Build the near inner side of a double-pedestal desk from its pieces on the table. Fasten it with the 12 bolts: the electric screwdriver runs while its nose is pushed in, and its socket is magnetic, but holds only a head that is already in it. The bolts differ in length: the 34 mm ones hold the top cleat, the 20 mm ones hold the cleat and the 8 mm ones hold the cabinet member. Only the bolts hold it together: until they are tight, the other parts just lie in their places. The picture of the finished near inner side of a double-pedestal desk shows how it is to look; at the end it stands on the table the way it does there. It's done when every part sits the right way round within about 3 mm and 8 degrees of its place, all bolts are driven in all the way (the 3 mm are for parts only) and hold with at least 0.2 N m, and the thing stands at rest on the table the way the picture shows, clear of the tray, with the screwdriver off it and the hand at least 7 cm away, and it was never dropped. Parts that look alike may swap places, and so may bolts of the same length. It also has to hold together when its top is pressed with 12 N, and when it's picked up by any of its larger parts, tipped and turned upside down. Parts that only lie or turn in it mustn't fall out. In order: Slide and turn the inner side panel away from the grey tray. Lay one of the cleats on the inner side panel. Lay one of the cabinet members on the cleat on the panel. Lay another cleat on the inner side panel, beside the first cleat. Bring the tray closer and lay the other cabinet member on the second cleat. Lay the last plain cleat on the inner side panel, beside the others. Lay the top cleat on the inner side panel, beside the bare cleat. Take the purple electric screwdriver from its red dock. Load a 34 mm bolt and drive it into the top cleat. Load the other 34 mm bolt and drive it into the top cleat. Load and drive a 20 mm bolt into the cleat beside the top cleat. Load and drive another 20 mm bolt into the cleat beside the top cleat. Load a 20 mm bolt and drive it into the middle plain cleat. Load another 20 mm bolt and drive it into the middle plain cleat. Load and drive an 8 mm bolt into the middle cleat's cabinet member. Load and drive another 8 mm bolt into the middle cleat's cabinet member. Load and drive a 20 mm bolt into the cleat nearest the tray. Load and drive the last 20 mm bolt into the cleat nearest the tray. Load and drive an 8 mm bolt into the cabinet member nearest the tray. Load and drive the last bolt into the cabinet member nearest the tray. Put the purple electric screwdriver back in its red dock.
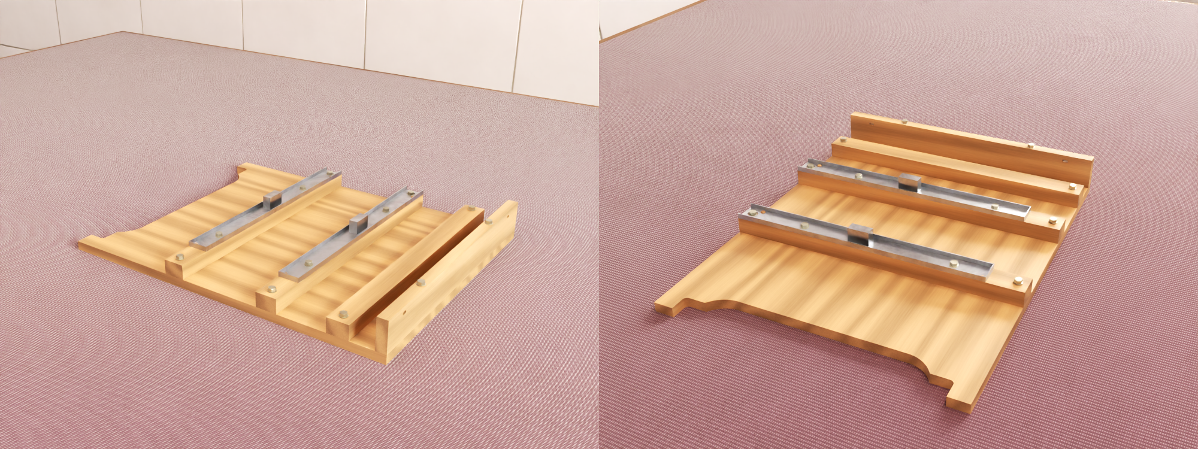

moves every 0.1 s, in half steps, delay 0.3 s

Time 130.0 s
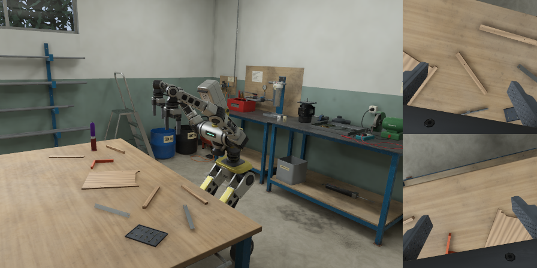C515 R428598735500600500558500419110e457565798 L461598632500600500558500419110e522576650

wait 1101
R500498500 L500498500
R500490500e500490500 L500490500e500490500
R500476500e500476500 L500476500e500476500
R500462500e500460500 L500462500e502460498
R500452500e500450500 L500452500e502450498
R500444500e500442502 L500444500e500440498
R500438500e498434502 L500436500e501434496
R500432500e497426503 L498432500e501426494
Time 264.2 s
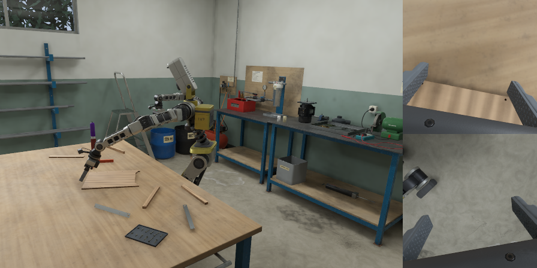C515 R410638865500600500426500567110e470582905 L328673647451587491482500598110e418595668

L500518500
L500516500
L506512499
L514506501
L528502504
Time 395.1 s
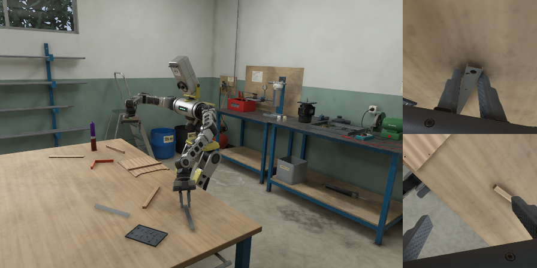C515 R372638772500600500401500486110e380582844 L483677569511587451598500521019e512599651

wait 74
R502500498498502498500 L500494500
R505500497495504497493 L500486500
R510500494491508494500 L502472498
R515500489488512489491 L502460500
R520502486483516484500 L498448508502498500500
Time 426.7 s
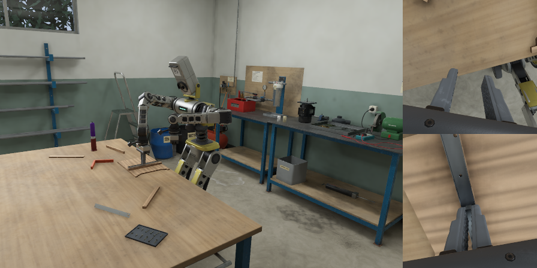C515 R406672703500600500442500581007e403572759 L461640659500600500490500600034e533580653

R502504500
Re491510504
R502506500
R500506500e493512505
R500508500
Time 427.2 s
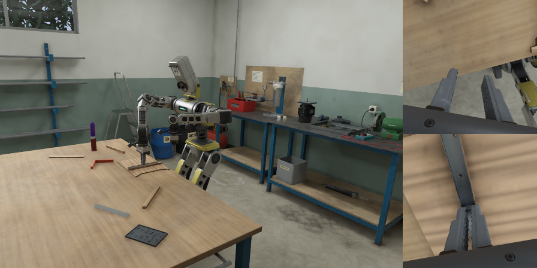C515 R406673703500600500442500581007e400574759 L461640659500600500490500600034e533579653

Re491516504
R500512500
R500514500e491518504
R500516500
Re495518503
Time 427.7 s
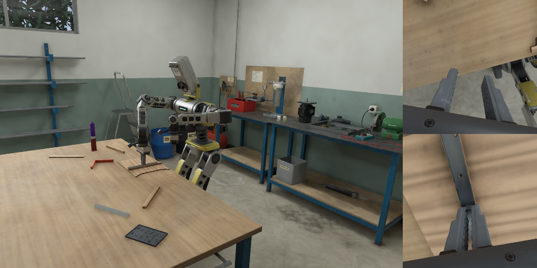C515 R407673702500600500442500581007e399576761 L461640659500600500490500600034e533579653

R498502500e500500500 Le500500500
R500502500
hold
hold
hold
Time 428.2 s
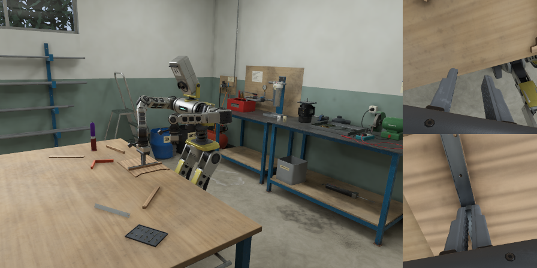C515 R406673703500600500442500581007e398577761 L462640659500600501490500600034e533579653

hold
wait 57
R500500500500500500509
Re495506503
hold
hold
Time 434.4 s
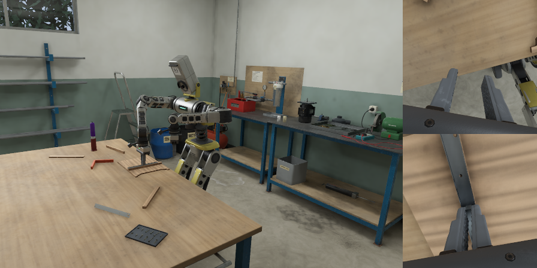C515 R406673703500600500442500581012e398577761 L461640659500600500490500600034e533578653

R500500500 L500500500
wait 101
R500496500 L497502493500496500500
R500488500e492500506 L495506487498492502505
R500476502 L490512473496484501500
R499468504 L484518462493476503500
R493460513 L478524444491464504500
